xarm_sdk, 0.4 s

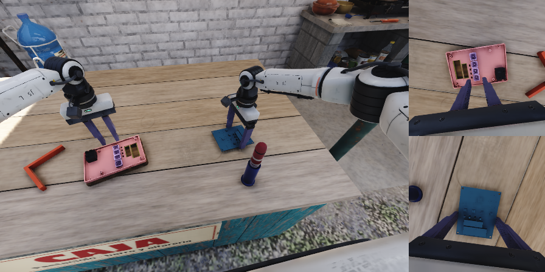R 581 -234 16, -1 7 -100, 99 15 0, 111. L 598 240 83, 0 0 -100, -24 97 0, 34. Base. Camera 146 -15 556, 64 -13 -76, -20 -98 0
right.set_servo_cartesian([581.5, -234.4, 16.3, -179.8, -3.8, 98.4])
right.set_gripper_position(738)
left.set_servo_cartesian([598.3, 239.6, 83.0, 179.9, -0.1, -166.0])
left.set_gripper_position(226)
base.move(0.0, 0.0, 0.0)

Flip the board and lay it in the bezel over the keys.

right.set_servo_cartesian([581.3, -234.4, 22.4, -180.0, -4.3, 98.4])
right.set_gripper_position(671)
left.set_servo_cartesian([596.2, 235.3, 90.0, 182.0, -0.6, -164.0])
left.set_gripper_position(491)
